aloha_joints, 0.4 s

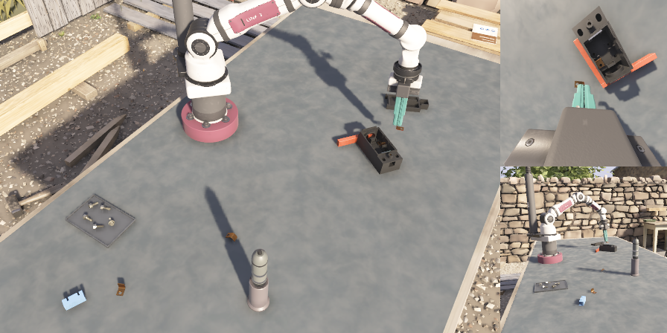R joints 16 56 64 -25 65 93, 514 -171 76, 5 -13 -99, -85 52 -11, 0. Camera -66 -1007 880, 13 67 -73, 98 -18 0
[0.272, 0.978, 1.123, -0.443, 1.137, 1.616, 0.00]

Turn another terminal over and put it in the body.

[0.294, 0.912, 1.218, -0.511, 1.058, 0.911, 0.00]
